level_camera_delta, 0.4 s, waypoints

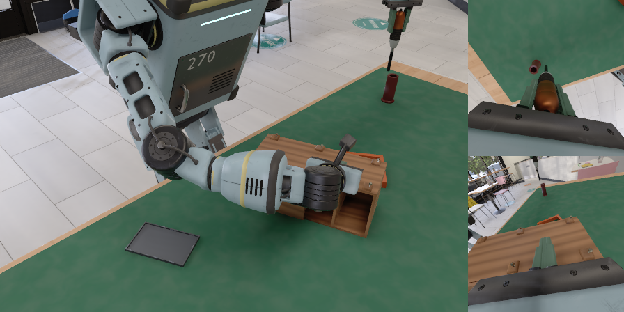R 243 587 788, 40 38 83, 90 0 -44, 0. L 526 467 1374, 1 100 0, -99 1 -15, 33. Base. Camera 752, 0 58 82, 100 1 0

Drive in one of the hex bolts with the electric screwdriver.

R500500500500500500501 L400490396500500501490 B500500500
